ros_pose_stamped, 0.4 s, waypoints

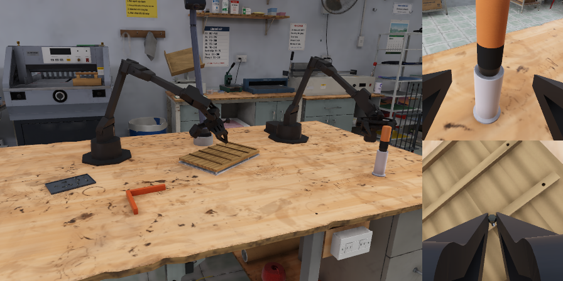R 245 18 841, -17 50 -85, 97 -4 -22, 6. L 547 557 899, 77 -55 -34, -58 -81 0, 63. Camera 1417 -471 1230, -90 33 -29, 34 94 1
right_pose: {position: {x: 0.2447, y: 0.0184, z: 0.8413}, orientation: {x: -0.715, y: -0.642, z: -0.109, w: 0.255}}
right_gripper: {position: 0.0061}
left_pose: {position: {x: 0.5470, y: 0.5574, z: 0.8987}, orientation: {x: 0.780, y: -0.249, z: 0.547, w: 0.176}}
left_gripper: {position: 0.0629}

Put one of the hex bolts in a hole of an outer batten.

right_pose: {position: {x: 0.1464, y: 0.0694, z: 0.8447}, orientation: {x: -0.564, y: -0.771, z: -0.144, w: 0.258}}
right_gripper: {position: 0.0000}
left_pose: {position: {x: 0.5468, y: 0.5571, z: 0.8987}, orientation: {x: 0.780, y: -0.250, z: 0.546, w: 0.176}}
